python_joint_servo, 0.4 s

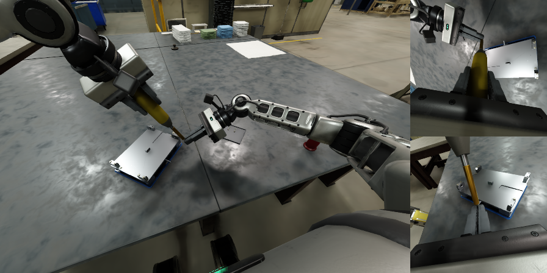R joints 50 48 -63 96 -60 53 -69, 443 -70 98, 0 88 -47, 100 0 0, 2. L joints 119 31 -104 109 101 -59 93, 443 13 258, 30 -35 -89, -18 89 -41, 34. Torso joints 349. Base. Head -18 47. Camera 116 -25 462, 65 -21 -73, -31 -95 0
right.servo_j([0.869, 0.843, -1.092, 1.679, -1.051, 0.923, -1.202])
right.gripper.move(0.002)
left.servo_j([2.077, 0.535, -1.813, 1.909, 1.760, -1.032, 1.623])
left.gripper.move(0.034)
torso.move(0.349)
base.move(0.000, 0.000, 0.000)
head.move(-0.317, 0.818)

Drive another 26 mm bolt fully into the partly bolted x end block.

right.servo_j([0.887, 0.840, -1.093, 1.695, -1.060, 0.921, -1.171])
right.gripper.move(0.004)
left.servo_j([2.078, 0.537, -1.812, 1.911, 1.761, -1.032, 1.624])
left.gripper.move(0.000)
head.move(-0.316, 0.818)
